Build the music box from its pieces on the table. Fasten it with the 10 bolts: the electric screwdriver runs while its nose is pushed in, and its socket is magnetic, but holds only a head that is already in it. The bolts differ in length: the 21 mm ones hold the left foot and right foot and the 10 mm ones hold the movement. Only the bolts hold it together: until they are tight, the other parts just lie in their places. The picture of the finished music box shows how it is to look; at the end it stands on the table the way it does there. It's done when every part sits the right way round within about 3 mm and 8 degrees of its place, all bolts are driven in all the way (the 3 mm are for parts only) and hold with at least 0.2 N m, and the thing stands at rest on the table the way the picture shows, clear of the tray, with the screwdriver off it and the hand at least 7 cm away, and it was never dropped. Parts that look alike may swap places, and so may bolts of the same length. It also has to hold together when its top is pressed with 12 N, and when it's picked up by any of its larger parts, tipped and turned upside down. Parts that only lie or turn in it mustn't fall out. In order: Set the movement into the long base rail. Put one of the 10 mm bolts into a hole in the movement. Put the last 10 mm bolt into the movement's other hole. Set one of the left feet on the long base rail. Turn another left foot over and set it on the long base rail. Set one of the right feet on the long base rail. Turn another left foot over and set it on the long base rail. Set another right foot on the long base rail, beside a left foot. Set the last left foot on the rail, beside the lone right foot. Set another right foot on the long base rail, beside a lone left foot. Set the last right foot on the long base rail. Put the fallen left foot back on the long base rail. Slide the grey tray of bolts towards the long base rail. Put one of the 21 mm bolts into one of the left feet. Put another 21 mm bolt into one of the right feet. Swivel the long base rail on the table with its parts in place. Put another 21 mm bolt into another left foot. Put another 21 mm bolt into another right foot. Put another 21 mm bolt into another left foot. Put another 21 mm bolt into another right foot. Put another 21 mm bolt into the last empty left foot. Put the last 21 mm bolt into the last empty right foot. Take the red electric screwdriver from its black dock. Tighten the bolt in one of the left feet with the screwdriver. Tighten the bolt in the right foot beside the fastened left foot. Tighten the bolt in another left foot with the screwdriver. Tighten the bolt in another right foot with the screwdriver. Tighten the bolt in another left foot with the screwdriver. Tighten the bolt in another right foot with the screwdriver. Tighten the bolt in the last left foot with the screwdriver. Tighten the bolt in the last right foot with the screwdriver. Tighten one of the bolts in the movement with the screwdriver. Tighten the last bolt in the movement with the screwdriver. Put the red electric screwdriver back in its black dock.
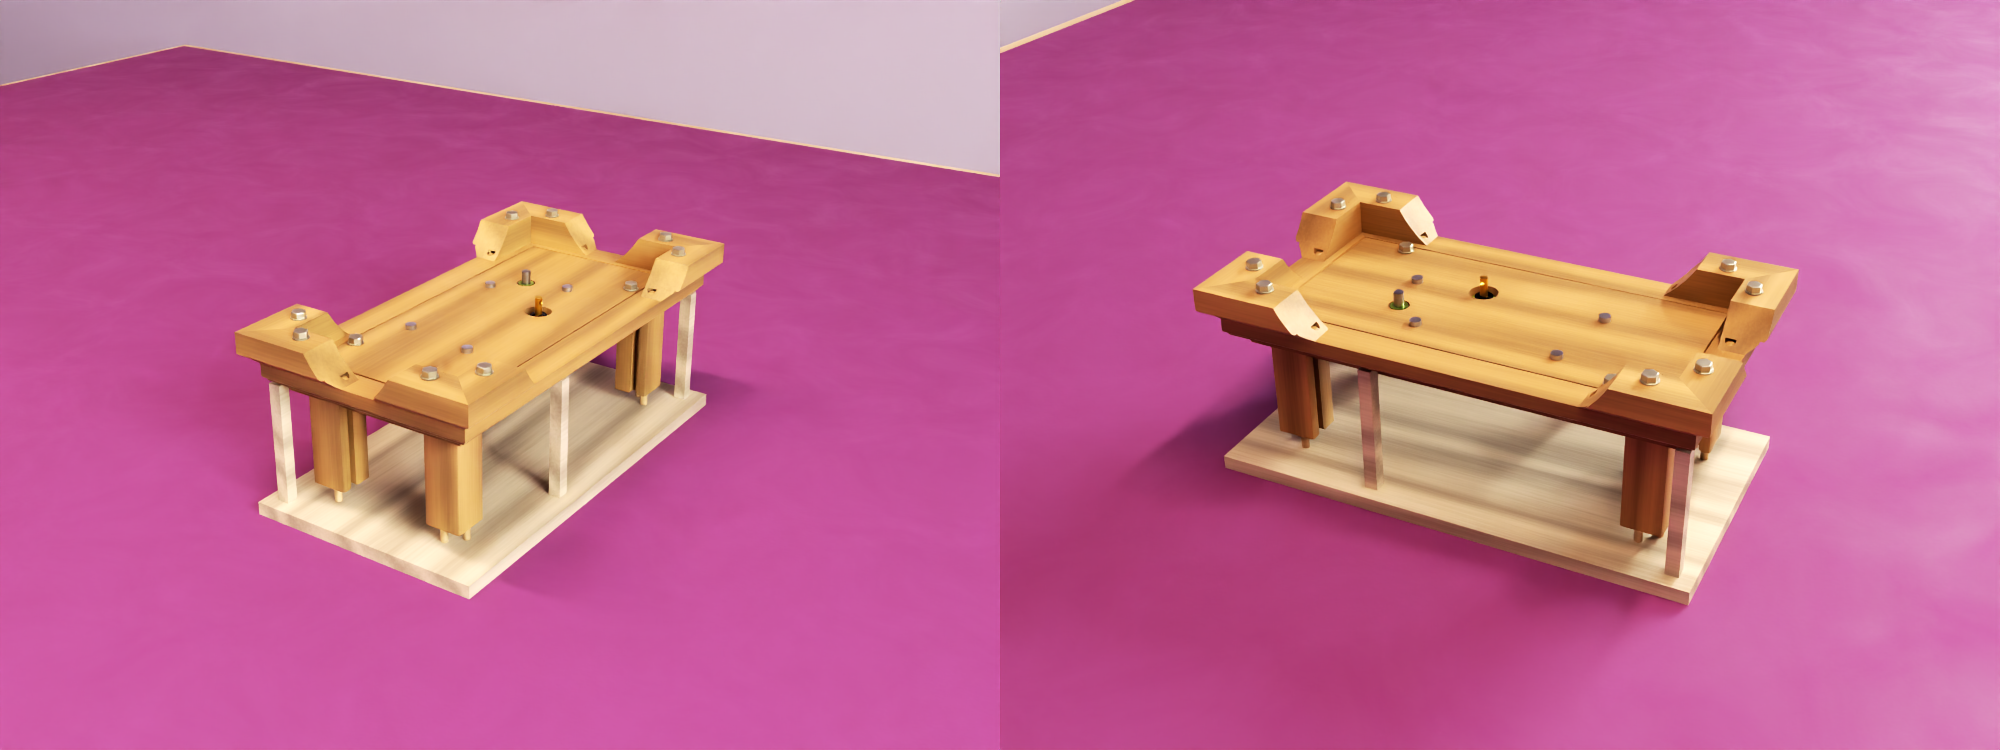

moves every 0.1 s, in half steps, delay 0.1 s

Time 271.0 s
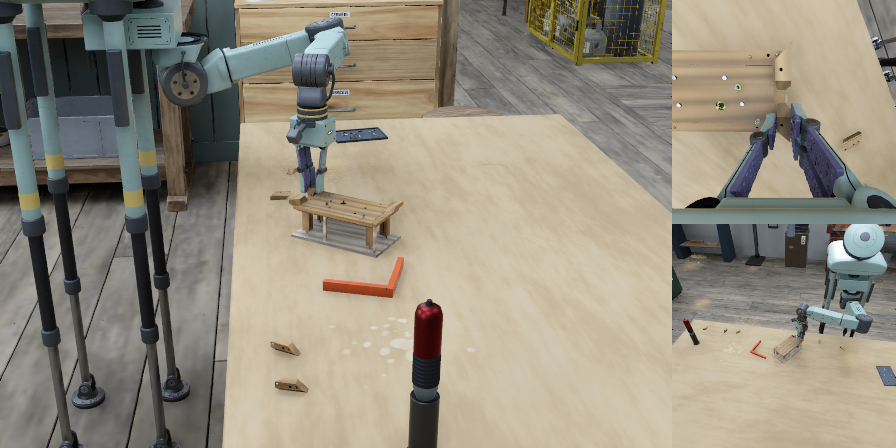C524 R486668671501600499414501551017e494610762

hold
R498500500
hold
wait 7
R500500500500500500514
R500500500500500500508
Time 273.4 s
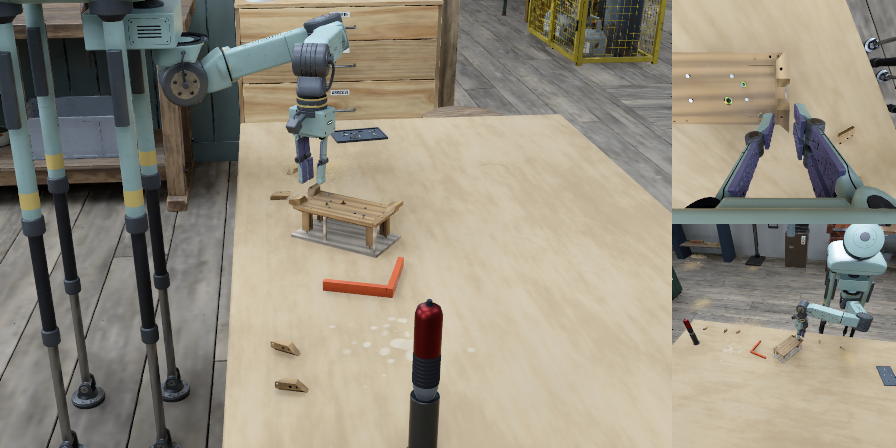C524 R486662671501600500414501551025e493607762

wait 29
R500496500
R500486500
R500476498
R502472499
R502476500
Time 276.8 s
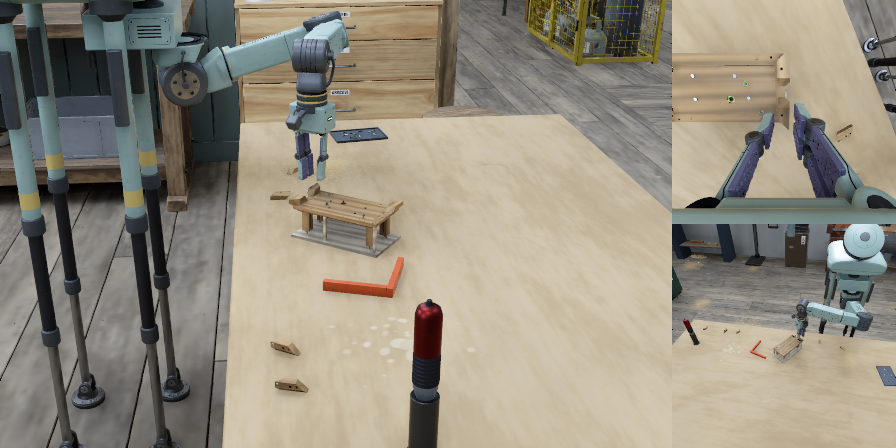C524 R486659671501600499414501551025e493605761

hold
hold
hold
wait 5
B499499500
B498496500
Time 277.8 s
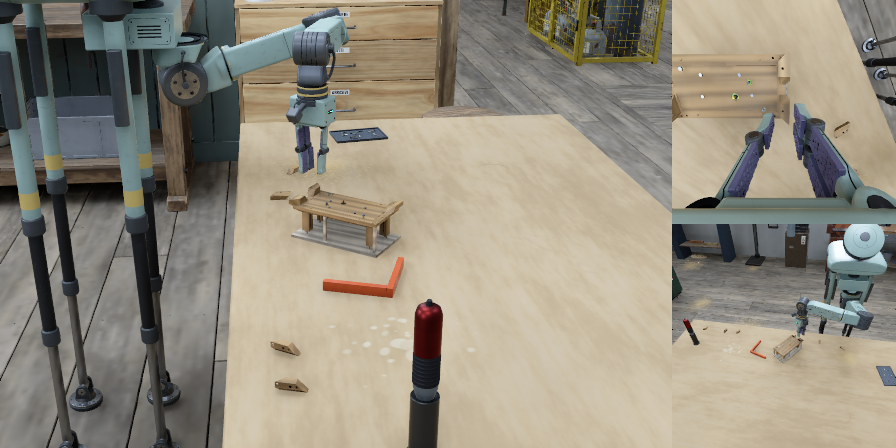C524 R487656671501600500414501551025e493604761

B496491500
B494486500
B492482500
B490478499
B488474499
